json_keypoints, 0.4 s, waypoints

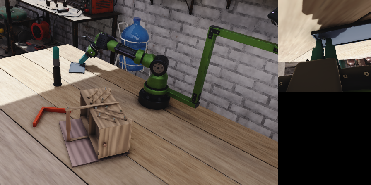R 3 -600 26, 43 -44 -78, 72 70 0, 8. Camera 1016 626 708, -71 -51 -49, -63 77 12
{"arm": {"points": [-49.0, -547.2, 119.7, -7.2, -610.3, 25.5, 13.1, -590.6, 25.6]}}

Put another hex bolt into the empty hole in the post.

{"arm": {"points": [-46.2, -544.9, 115.7, -4.6, -608.4, 21.6, 16.4, -588.1, 21.7]}}
